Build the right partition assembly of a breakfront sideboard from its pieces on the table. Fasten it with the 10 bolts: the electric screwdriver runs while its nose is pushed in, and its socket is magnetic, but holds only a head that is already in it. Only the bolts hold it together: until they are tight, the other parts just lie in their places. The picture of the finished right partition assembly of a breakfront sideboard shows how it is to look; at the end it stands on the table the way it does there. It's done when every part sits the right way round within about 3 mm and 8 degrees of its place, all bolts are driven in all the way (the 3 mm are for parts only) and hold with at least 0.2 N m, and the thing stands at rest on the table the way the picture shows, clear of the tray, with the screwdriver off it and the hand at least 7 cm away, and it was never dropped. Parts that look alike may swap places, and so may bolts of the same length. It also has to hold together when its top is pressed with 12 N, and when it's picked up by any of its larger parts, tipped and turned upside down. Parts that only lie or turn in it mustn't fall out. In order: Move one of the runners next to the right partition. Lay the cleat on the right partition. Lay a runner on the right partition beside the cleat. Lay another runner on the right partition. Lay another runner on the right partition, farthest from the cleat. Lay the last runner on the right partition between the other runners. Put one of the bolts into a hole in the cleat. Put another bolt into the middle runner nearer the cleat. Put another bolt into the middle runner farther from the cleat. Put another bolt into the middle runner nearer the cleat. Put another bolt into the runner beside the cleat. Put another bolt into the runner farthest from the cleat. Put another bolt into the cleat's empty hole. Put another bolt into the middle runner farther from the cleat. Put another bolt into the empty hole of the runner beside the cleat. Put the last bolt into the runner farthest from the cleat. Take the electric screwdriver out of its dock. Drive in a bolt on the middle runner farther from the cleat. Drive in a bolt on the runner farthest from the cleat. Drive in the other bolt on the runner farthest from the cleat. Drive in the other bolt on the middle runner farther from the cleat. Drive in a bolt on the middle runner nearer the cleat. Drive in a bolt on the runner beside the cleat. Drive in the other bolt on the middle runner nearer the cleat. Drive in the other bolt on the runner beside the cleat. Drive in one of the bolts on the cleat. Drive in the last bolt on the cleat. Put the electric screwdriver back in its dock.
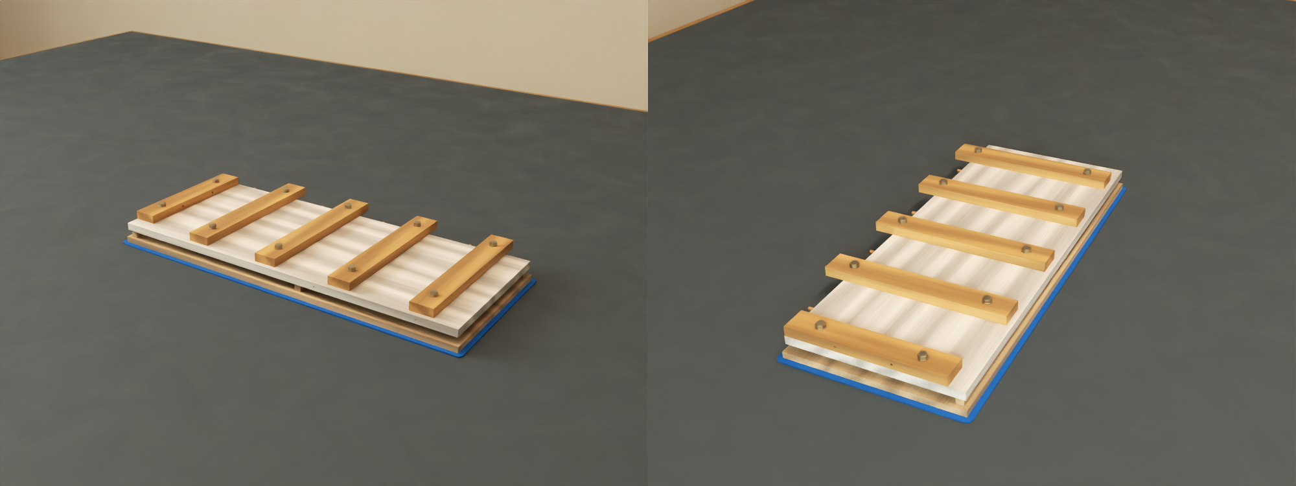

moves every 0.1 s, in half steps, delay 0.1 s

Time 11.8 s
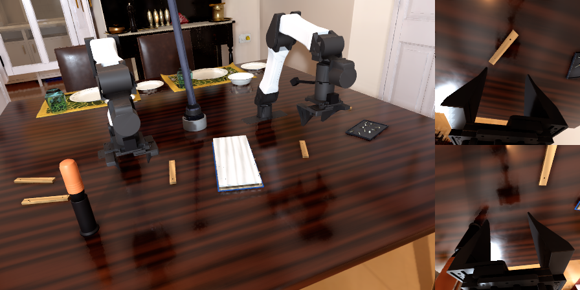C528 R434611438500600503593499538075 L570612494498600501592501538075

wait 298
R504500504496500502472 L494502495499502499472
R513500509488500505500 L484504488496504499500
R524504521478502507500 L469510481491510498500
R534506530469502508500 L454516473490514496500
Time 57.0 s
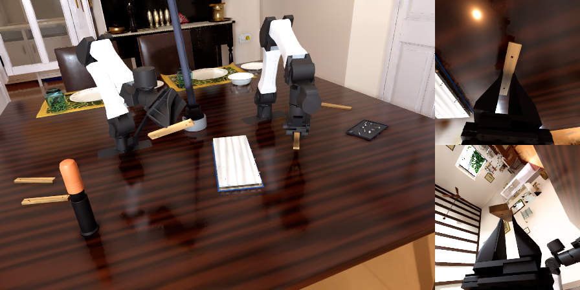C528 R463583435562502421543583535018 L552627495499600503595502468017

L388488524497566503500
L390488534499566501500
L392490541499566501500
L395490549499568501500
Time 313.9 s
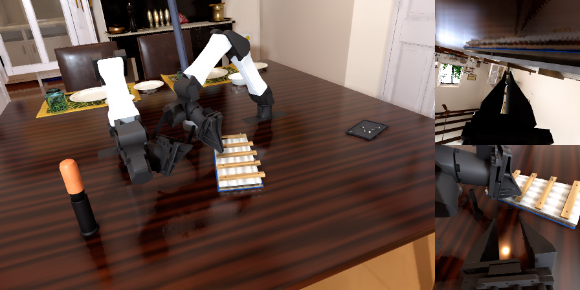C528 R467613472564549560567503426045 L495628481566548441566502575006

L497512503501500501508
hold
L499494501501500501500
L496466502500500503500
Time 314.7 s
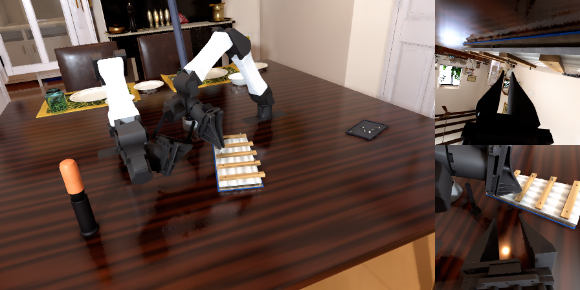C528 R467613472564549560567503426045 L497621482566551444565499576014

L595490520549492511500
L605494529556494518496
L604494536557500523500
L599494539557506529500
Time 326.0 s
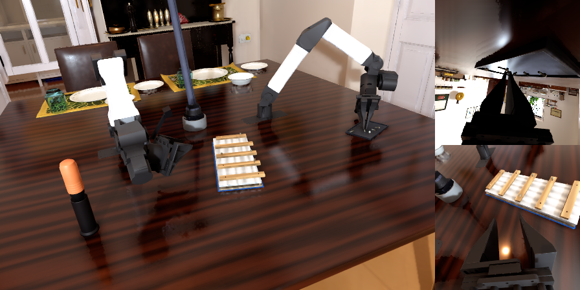C528 R467613472564549560567503426045 L626635522475566429595503469006

L492448488500500500500
L483442483506498505500
L457454470517494517500
L431474458523492528500
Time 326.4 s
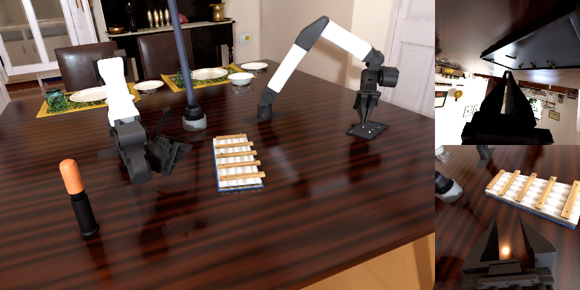C528 R467613472564549560567503426045 L621629519471567432595513471006

L412486452529490536500
L401490452535488539500
L391490457541486539500
L387488462543486536500
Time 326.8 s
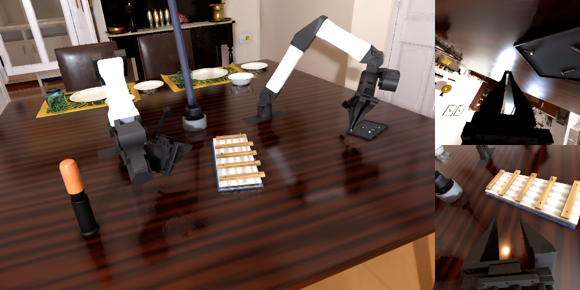C528 R467613472564549560567503426045 L603628509457571444590541485006

L386486466546486533500
L386484469549486530500
L384482475551484527500
L384482480552482522500
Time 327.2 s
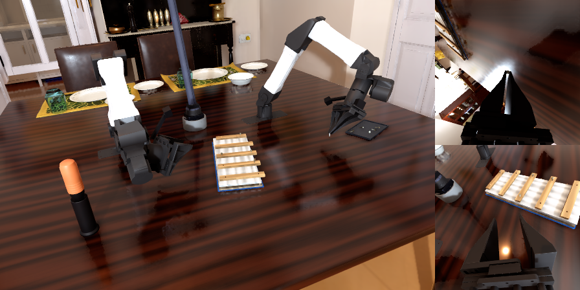C528 R467613472564549560567503426045 L582626501446575462579561509006

L384480486554482518500
L385480489555482514500
L385480494556480509500
L384480499557480505500
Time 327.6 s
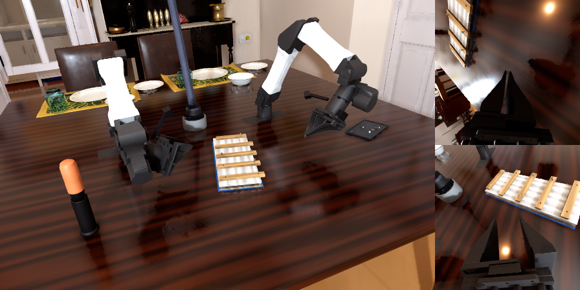C528 R467613472564549560567503426045 L559623498441579483568560542006

L385482503558480501500
L386484506558480495500
L390484513557478489500
L393486518553478485500
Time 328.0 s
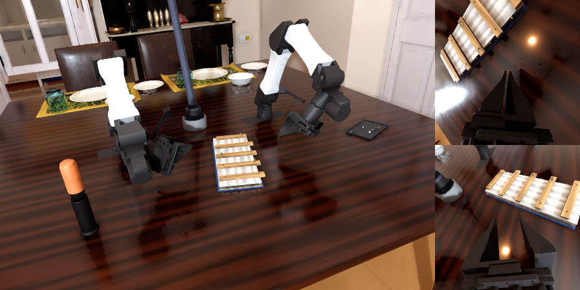C528 R467613472564549560567503426045 L537621497442581506560538570006

L406490521548480481500
L418494524543484482500
L433508521534486482500
L450526517527488484500
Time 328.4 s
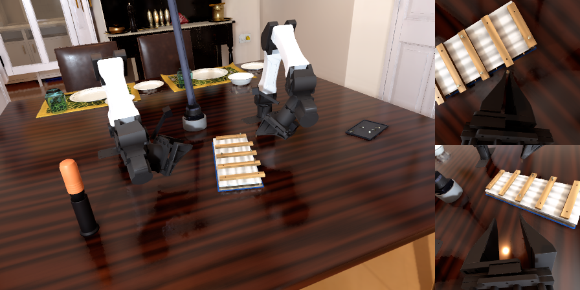C528 R467613472564549560567503426045 L521621500449583523553509584006

L470534513519494487500
L486536507511498494500
L496530504
L499522504
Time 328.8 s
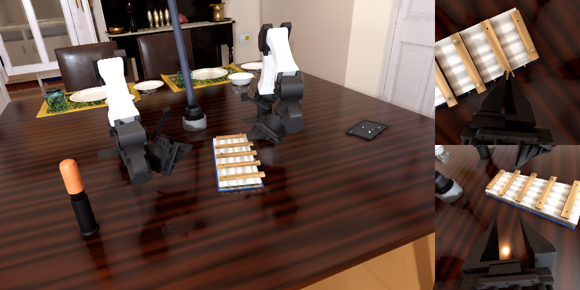C528 R467613472564549560567503426045 L517626501452583527550501586006

L499514504
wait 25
L499510501500502500500
L497512500500504500500
L496514502
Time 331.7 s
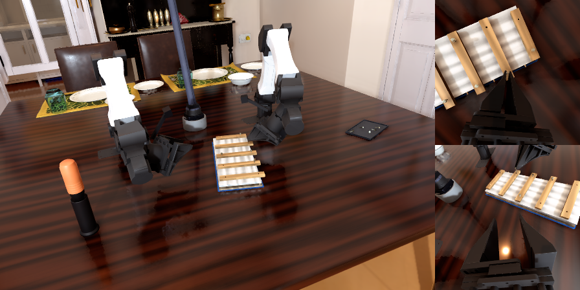C528 R467613472564549560567503426045 L517626501452583527551502586006

L496514502501504501500
L497516500501504501500
hold
L497512500
